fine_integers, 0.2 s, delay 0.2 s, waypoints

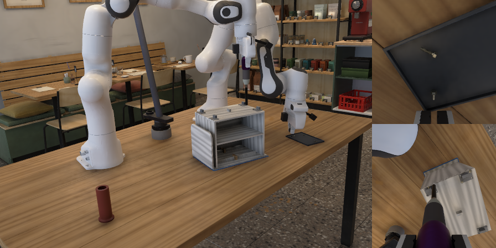R 431 128 1133, 1 1 -100, 75 -66 0, 36. L 509 365 796, -7 -7 -100, 75 -66 0, 6. Camera 1324 -1063 1343, -70 65 -30, 69 72 -6
43088,12819,113270,-28552,-12903,-167,3647,50920,36453,79566,28261,12806,-1373,628

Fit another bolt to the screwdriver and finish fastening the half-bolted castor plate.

43085,12815,115270,-28706,-12736,-166,2668,51057,36593,78166,27155,12261,-4223,814
